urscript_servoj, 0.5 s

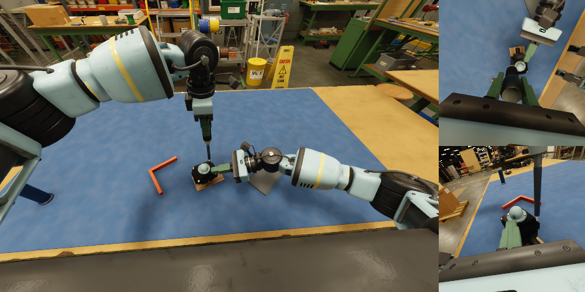R joints 75 40 -81 97 -44 29 -85, 461 -8 859, 5 95 -30, 100 -5 0, 0. L joints 118 12 -86 82 -85 95 -20, 517 12 1027, 0 -2 -100, -100 0 0, 35. Torso joints 436. Base. Head -4 50. Camera 174 -5 1342, 64 -5 -77, -7 -100 0
servoj([1.3073, 0.7002, -1.4209, 1.6866, -0.7633, 0.4974, -1.4901]) # right
rq_move(255) # right
servoj([2.0665, 0.2089, -1.5007, 1.4234, -1.4919, 1.6539, -0.3464]) # left
rq_move(175) # left
set_torso([0.436])
set_base([0.000, 0.000, 0.0000])
set_head([-0.0713, 0.8715])

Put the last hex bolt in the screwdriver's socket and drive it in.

servoj([1.3119, 0.6994, -1.4338, 1.6813, -0.7717, 0.4958, -1.4825]) # right
servoj([2.0622, 0.2086, -1.5031, 1.4221, -1.4961, 1.6497, -0.3478]) # left
rq_move(255) # left
set_base([0.000, 0.000, -0.0001])
